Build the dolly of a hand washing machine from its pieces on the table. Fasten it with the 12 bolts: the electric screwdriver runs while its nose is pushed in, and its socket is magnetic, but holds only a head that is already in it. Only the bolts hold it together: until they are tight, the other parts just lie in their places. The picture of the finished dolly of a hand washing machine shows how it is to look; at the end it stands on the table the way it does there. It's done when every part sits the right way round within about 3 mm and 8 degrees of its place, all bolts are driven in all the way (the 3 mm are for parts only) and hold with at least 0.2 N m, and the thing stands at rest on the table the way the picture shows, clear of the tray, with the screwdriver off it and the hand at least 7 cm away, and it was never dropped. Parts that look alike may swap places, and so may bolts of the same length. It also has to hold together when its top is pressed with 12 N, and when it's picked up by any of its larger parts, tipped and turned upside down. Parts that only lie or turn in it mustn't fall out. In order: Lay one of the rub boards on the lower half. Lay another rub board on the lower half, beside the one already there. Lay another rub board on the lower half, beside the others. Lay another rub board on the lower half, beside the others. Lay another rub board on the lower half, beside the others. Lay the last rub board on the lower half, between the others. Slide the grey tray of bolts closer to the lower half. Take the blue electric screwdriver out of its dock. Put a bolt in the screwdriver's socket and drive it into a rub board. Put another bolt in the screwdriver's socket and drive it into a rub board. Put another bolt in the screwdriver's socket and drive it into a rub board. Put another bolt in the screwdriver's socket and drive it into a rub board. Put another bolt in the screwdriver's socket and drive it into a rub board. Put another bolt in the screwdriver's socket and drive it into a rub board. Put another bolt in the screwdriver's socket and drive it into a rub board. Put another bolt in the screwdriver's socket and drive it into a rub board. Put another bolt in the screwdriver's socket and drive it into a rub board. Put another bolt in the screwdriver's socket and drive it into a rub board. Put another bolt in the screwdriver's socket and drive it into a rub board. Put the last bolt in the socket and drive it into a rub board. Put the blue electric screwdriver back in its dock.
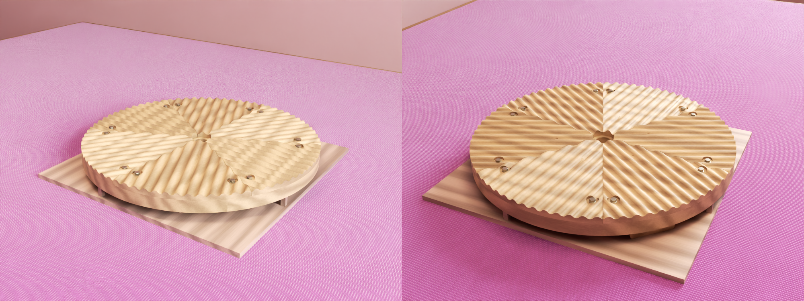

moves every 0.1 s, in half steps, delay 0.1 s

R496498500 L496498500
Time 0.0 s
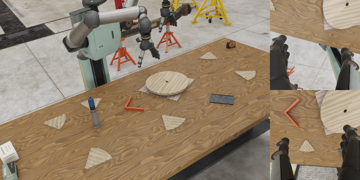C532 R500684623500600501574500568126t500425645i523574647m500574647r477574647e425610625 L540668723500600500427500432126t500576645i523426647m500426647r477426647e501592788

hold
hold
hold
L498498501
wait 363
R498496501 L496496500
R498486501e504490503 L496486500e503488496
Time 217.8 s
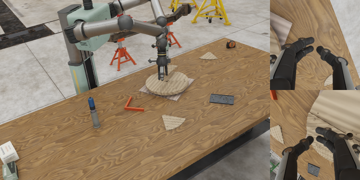C532 R521728641494594466515534593005t500488645i523510647m500510646r477598634e469624634 L534732728502598518513482597006t500513645i523489646m500489646r477400632e518620774

Rr500515482 L498496492r500486483
Rr500515482 Lr500486483
Rr500515482 Lr500486483
Rr500515482 Lr500486483
Rr500515482 Lr500486483
Rr500515482 Lr500486483
Rr500515482 Lr500486483
Rr500515482 Lr500486483
Rr500515482 Lr500486483
Rr500515482 Lr500486483
Rr500515482 Lr500486483
Rr500515482 Lr500486483
Rr500515482 Lr500486483
Rr500515482 Lr500486483
Rr500515482 Lr500486483
Rr500515482 Lr500486483
Rr500515482 Lr500486483
Rr500515482 Lr500486483
Rr500515482 Lr500486483
Rr500515482 Lr500486483
Rr500515482 Lr500486483
Rr500515482 Lr500486483
Rr500515482 Lr500486483
Rr500515482 Lr500486483
Rr500515482 Lr500486483
Rr500515482 Lr500486483
Rr500515482 Lr500486483
Rr500515482 Lr500486483
Rr500515482 Lr500486483
Rr500515482 Lr500486483
Rr500515482 Lr500486483
Rr500515482 Lr500486483
Rr500515482 Lr500486483
Rr500515482 Lr500486483
Rr500515482 Lr500486483
Rr500515482 Lr500486483
Rr500515482 Lr500486483
Rr500515482 Lr500486483
Rr500515482 Lr500486483
Rr500515482 Lr500486483
Rr500515482 Lr500486483
Rr500515482 Lr500486483
Rr500515482 Lr500486483
Rr500515482 Lr500486483
Rr500515482 Lr500486483
Rr500515482 Lr500486483
Rr500515482 Lr500486483
Rr500515482 Lr500486483
Rr500515482 Lr500486483
Rr500515482 Lr500486483
Rr500515482 Lr500486483
Rr500515482 Lr500486483
Rr500515482 Lr500486483
Rr500515482 Lr500486483
Rr500515482 Lr500486483
Rr500515482 Lr500486483
Rr500515482 Lr500486483
Rr500515482 Lr500486483
Rr500515482 Lr500486483
Rr500515482 Lr500486483
Rr500515482 Lr500486483
Rr500515482 Lr500486483
Rr500515482 Lr500486483
Rr500515482 Lr500486483
Rr500515482 Lr500486483
Rr500515482 Lr500486483
Rr500515482 Lr500486483
Rr500515482 Lr500486483
Rr500515482 Lr500486483
Rr500515482 Lr500486483
Rr500515482 Lr500486483
Rr500515482 Lr500486483
Rr500515482 Lr500486483
Rr500515482 Lr500486483
Rr500515482 Lr500486483
Rr500515482 Lr500486483
Rr500515482 Lr500486483
Rr500515482 Lr500486483
Rr500515482 Lr500486483
Rr500515482 Lr500486483
Rr500515482 Lr500486483
Rr500515482 Lr500486483
Rr500515482 Lr500486483
Rr500515482 Lr500486483
Rr500515482 Lr500486483
Rr500515482 Lr500486483
Rr500515482 Lr500486483
Rr500515482 Lr500486483
Rr500515482 Lr500486483
Rr500515482 Lr500486483
R497506511r500515482 L496504493r500486483
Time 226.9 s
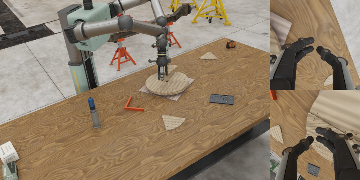C532 R521728641494594466515534593005t500488645i523510647m500510646r477598634e469624634 L534732728502598518513482597006t500513645i523489646m500489646r477400632e518620774

R495518512r500515482 L497516495r500486483
R494530515r500515482 L500530496497504499500r500486483
R493538515502500499500r500515482 L500540496497506499500r500486483
R494536515r500515482 L499530494506506499500r500486483e507528476
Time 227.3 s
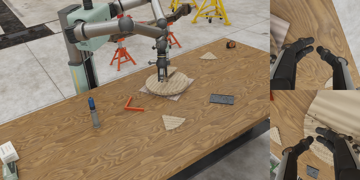C532 R521733642494594466516534593005t500488645i523510647m500510646r477598633e470626634 L534737729503598518514482597006t500513645i523489646m500489646r477400632e518622774

R496528514504500500500r500515482e505518513 L497508490519504497500r500486483
R496516509r500515482 L495494487518502495500r500486483
Rr500515482 L495492487r500486483
R498500508r500515482 L495496491500502500500r500486483
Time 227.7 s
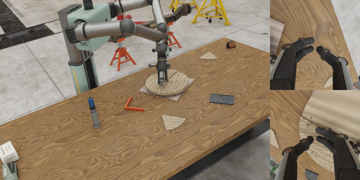C532 R520738642493594466517534592005t500488645i523510647m500510646r477598633e471630636 L534740729505596529515471594006t500513645i523489646m500489646r477400632e520625765

Rr500515482 Lr500486483
Rr500515482 Lr500486483
Rr500515482 Lr500486483
Rr500515482 Lr500486483
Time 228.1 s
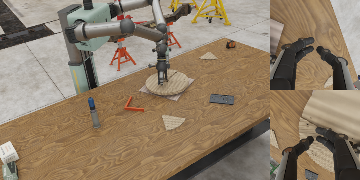C532 R520738643493594466517534592005t500488645i523510647m500510646r477598633e471630636 L534740729504595529515470594006t500513645i523489646m500489646r477400632e520626764

Rr500515482 Lr500486483
Rr500515482 Lr500486483
Rr500515482 Lr500486483
Rr500515482 Lr500486483
Rr500515482 Lr500486483
Rr500515482 Lr500486483
Rr500515482 L496498489r500486483
R501502502r500515482 L497500486r500486483
R502506499502496499500r500515482 L498504483497500499500r500486483
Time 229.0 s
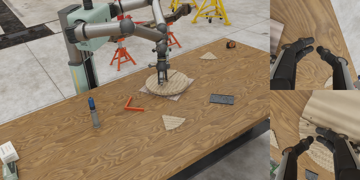C532 R520738642493594466517534592005t500488645i523510647m500510646r477598633e471630636 L534740729505595529515470594006t500513645i523489646m500489646r477400632e520626764

R501506502r500515482 Lr500486483
R500502504r500515482 L498502488r500486483
R499502507r500515483 Lr500486483
R499502507t500502500i500498500m500498500r500510489 L497500490t500498500i500501500m500501500r500491490
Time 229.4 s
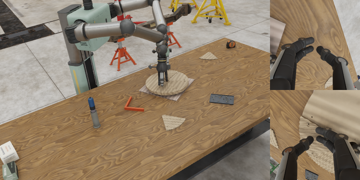C532 R521739641494594466516535592005t500488645i523510647m500510646r477598633e471631636 L535741728505595530514470594006t500513645i523489646m500489646r477400632e520627762

R499502503t500505500i500495500m500496500r500506494 Lt500495500i500504500m500504500r500495495
R497502499m500495500r500505495 Lr500497497
R497500495t500505500i500495500m500495500r500505495 L497498495t500495500i500504500m500504500
R496498493t500504499i500497499m500497499r500505496 L498498501t500498500i500502500m500502500
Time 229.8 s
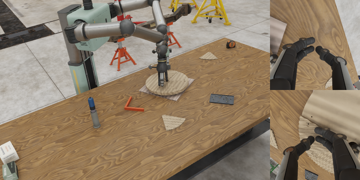C532 R521740641494594467516534593000t500491645i523507647m500508647r477598634e471631636 L535741727505596529514471595000t500509645i523492646m500492646r477402634e520627762

R494496494t500514493i500489495m500489495r500502498 L498498505t500492496i500506497m500507497r500496497
R495494496t500518490i500486493m500485493r500501499 L499498510t500488494i500509496m500510496
R496488497t500511494i500494496m500490495r500502498 L499498514t500493496i500504498m500506497
R497482499t500499499i500508502m500498498 L498500517t500502499i500495501m500500499r500498498
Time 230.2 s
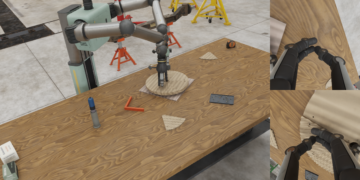C532 R521740640494594467515533593000t500495644i523498643m500507647r477597634e470631635 L535741728505596528515471595000t500506644i523498644m500493646r477400631e520627764

R499476503t500493501i500516505m500503499 L498500513t500507501i500490503m500497500r500498498
R498476505t500493502i500514505m500503500 Lm500497500
R497486504
Rt500497501 Li500497501
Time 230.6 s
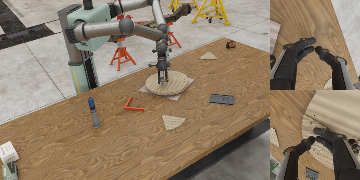C532 R521735641494594467515533593001t500491644i523507645m500509646r477597634e470628634 L535742730505596528515471595002t500510644i523492646m500491646r477398630e520627766

R497498499t500498500
hold
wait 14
R497496499 L497492499
R497490499 L498480501
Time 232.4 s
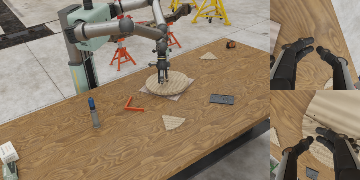C532 R521735641494594467515533593006t500487645i523511647m500510647r477597634e470628635 L535742730505596528515471595005t500512645i523489647m500489646r477397629e520627766

R496484497502502499500 L501470502
R493480492502508499500 L503462501500502500500
R490482485502512499500 L514460492502506499500
R488486482504518500500 L534468479502514499500
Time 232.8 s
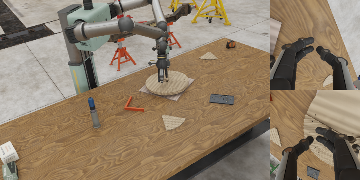C532 R521732640494594468518533593006t500487645i523511647m500510647r477597634e469626633 L536736731505596528515471595005t500512645i523489647m500489646r477397629e519624768

R486492478504522500500 L551476468504522500500
R488494477504520498500 L560480463506524499500e498490442
R489496483502516499500 L554482466504520498500
R492496489502512499500 L537486475504516498500
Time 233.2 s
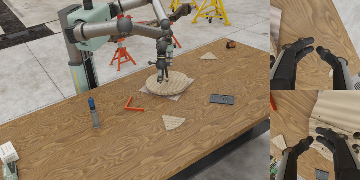C532 R518730636490595472531530590006t500487645i523511647m500510647r477597634e468625628 L546731725509595530528469591005t500512645i523489647m500489646r477397629e519620760

R494496497 L519492485502510499500
R495496498500502500500 L506496494
hold
hold
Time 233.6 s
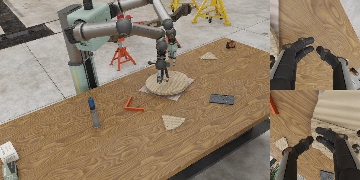C532 R517730635489596473536529589006t500487645i523511647m500510647r477597634e467625626 L552729721512595530535468588005t500512645i523489647m500489646r477397629e519620755

hold
B500501500
B503505501
B507513502
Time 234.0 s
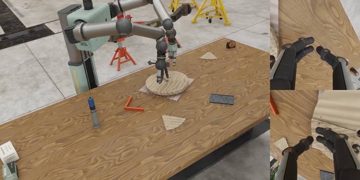C532 R518730635489596473536529588006t500487645i523511647m500510647r477597634e467625626 L552729721512595530535467588005t500512645i523489647m500489646r477397629e519620755

B511521503
B515529503
B519535504
B523542506
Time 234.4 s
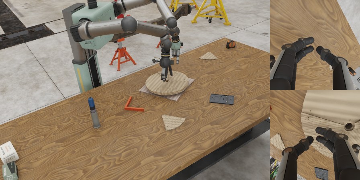C532 R527730643489596473535529589006t500487645i523511647m500510647r477597634e476626633 L561729729512595530534467588005t500512645i523489647m500489646r477397629e526620762

B525548507
B527553507
B530556507
B531558508
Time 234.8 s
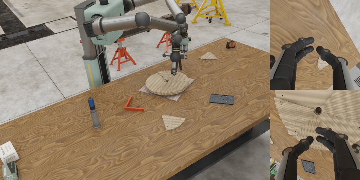C532 R548730661489596473534529589006t500487645i523511647m500510647r477597634e495625649 L580729748511595531532467589005t500512645i523489647m500489646r477397629e543620779

B532561508
B532561508
B532560508
B531560508
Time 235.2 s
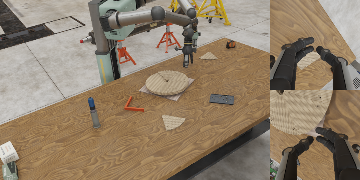C532 R573730684490596472531530590006t500487645i523511647m500510647r477597634e520625670 L603729772510595531530468590005t500512645i523489647m500489646r477397629e564620801

B529556507
B528553507
L496496497 B526549507
B523544506
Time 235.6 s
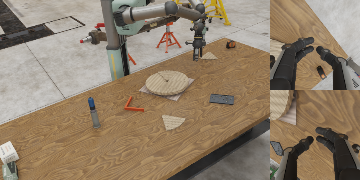C532 R595730705491595472529530591006t500487645i523511647m500510647r477597634e543625690 L623729793510595531528468590005t500512645i523489647m500489646r477397629e584620822

B519536505
B516529504
B512522503
B508515501
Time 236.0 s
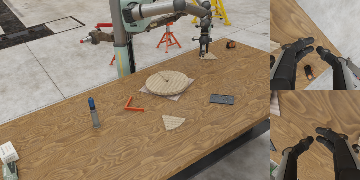C532 R608730718491595472528530591006t500487645i523511647m500510647r477597634e558625704 L635729807509595531527468591005t500512645i523489647m500489646r477397629e597620837

B503507501
hold
hold
hold
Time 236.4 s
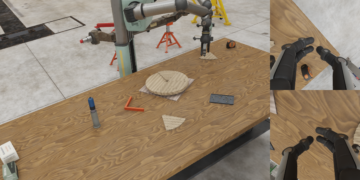C532 R610730720491596472528530591006t500487645i523511647m500510647r477597634e561625707 L637729810509595531527468591005t500512645i523489647m500489646r477397629e600620840

hold
hold
hold
hold
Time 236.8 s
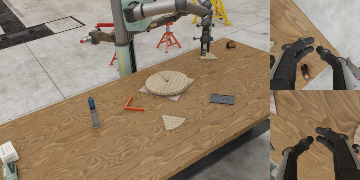C532 R611730720491596472528530591006t500487645i523511647m500510647r477597634e561625707 L637729810509595531527468591005t500512645i523489647m500489646r477397629e600620840

hold
hold
hold
hold
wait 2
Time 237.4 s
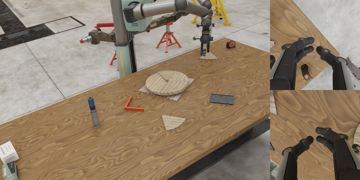C532 R610730720491596472528530591006t500487645i523511647m500510647r477597634e561625707 L637729810509595531527468591005t500512645i523489647m500489646r477397629e600620840

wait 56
R497500499 L497500499
R497512499 L497512499
R498526501 L498526501
R500546500 L498548501
R500560500 L500562500
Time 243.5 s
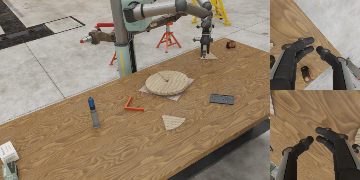C532 R611734721491596472528530591006t500487645i523511647m500510647r477597634e562628708 L637733810509595531527468591005t500512645i523489647m500489646r477397629e601622840

R500556500502500499500 L500558500
R500544500 L497544499
R497530499 L495530498
R496520500 L496522497
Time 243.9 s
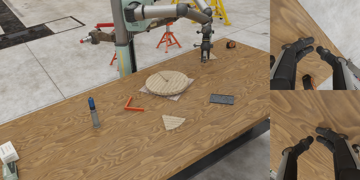C532 R611745721491596472528529592006t500487645i523511647m500510647r477597634e563636710 L637745810509595531527468591005t500512645i523489647m500489646r477397629e602630837

R496516502 L499516498
R497516504 L497514499
R502510508 L498508496
R503502514 L496500493
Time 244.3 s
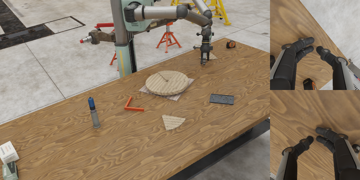C532 R611749721491596472528529592006t500487645i523511647m500510647r477597634e563639711 L637749809509595531527467591005t500512645i523489647m500489646r477397629e602634836

R501498515 L494496489
R500496513 L493496488
R500498512 L494496489
R500498512r500506495 L494496489
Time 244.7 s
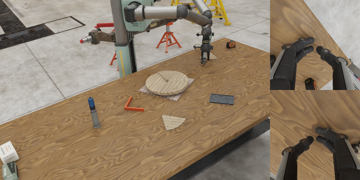C532 R612749724491596472528529591006t500487645i523511647m500510647r477595636e564640714 L637749808509595531527468591005t500512645i523489647m500489646r477400631e602634835

Rr500509492 L495498491r500496497
L497498495
Rr500511490
Rr500511490 Lr500495495
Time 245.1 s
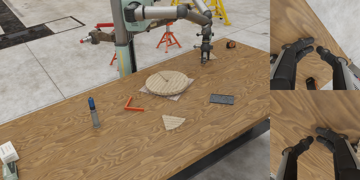C532 R612749725491596472528529591006t500487645i523511647m500510647r477593637e564641715 L637749807509595531526467591005t500512645i523489647m500489646r477403634e602634834

Rr500513488 Lr500494494
Lr500492493
Rr500515485 Lr500490491
R499494503 L496496497
R499488503r500516484 L496490497r500490491e500492491
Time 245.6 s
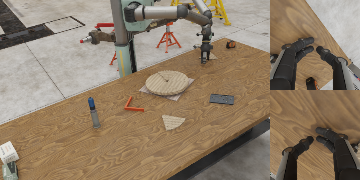C532 R612749725491596472528530591006t500487645i523511647m500510647r477595636e564641715 L637749807509595531526467591005t500512645i523489647m500489646r477403634e602634834

R497478504 L498478496r500489490
R497466504r500515484 L497464495
R497452504r500514484 L495450496r500488488
R496430505505500497500r500514484 L497428495r500487487
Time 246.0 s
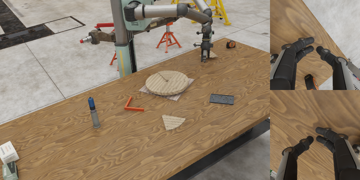C532 R612744724491595472528530591006t500487645i523511647m500510647r477598633e564637714 L637743807509594532526467591005t500512645i523489647m500489646r477404635e602631834

R484426504508504498500r500514484 L500420487498508501500r500487487
R460440501508516498500r500515483e482446455 L503434473498520501500r500485485
R441466500510524497500r500515482e479454450 L508458461498528501500r500484484e492472477
R435486501510528497500r500515483 L511480453498532501500r500482482
